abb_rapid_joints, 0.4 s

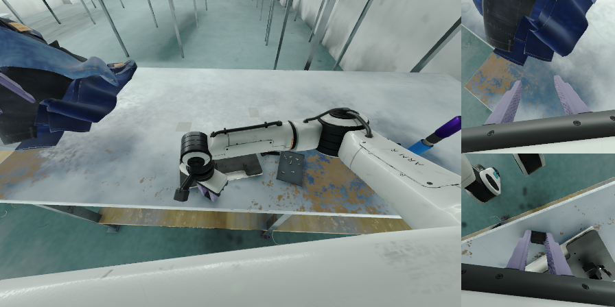R joints 71 6 -94 97 70 -87 -49, 350 45 13, 0 0 -100, 62 79 0, 29. L joints 70 57 -37 69 49 -95 32, 588 582 257, 38 27 -88, 59 -81 1, 66. Torso joints 331. Base. Head -6 54. Camera 143 -8 531, 59 -6 -81, -10 -99 0
T_ROB_R: MoveAbsJ [71.3,6.1,-93.9,97.5,70.5,-86.8,-49.5], vmax, fine, tool0;
T_ROB_R: g_MoveTo 29.2;
T_ROB_L: MoveAbsJ [70.3,57.5,-37.2,69.1,48.9,-95.0,31.7], vmax, fine, tool0;
T_ROB_L: g_MoveTo 65.8;
Set_torso [331.4];
Set_base [0.0,0.0,0.0];
Set_head [-6.0,54.0];

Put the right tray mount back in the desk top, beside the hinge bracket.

T_ROB_R: MoveAbsJ [72.5,6.3,-92.7,98.4,71.9,-88.2,-49.4], vmax, fine, tool0;
T_ROB_R: g_MoveTo 0.3;
T_ROB_L: MoveAbsJ [70.6,56.2,-37.0,69.3,48.8,-98.1,36.2], vmax, fine, tool0;
T_ROB_L: g_MoveTo 68.8;
